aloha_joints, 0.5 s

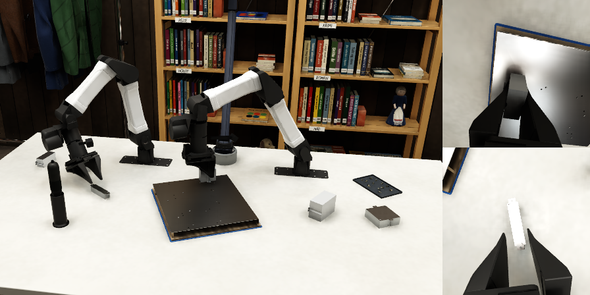R joints -45 10 121 55 60 78, 330 -395 51, 29 42 -86, 82 -57 0, 36. L joints 61 31 78 71 91 -4, 243 -15 62, 1 1 -100, 90 43 1, 24. Camera 1689 209 791, -91 -12 -40, -14 99 2
[1.058, 0.544, 1.364, 1.234, 1.581, -0.073, 0.32, -0.782, 0.171, 2.119, 0.959, 1.044, 1.368, 0.48]

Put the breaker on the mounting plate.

[1.057, 0.546, 1.373, 1.223, 1.578, -0.075, 0.18, -0.780, 0.175, 2.124, 0.951, 1.044, 1.369, 0.48]
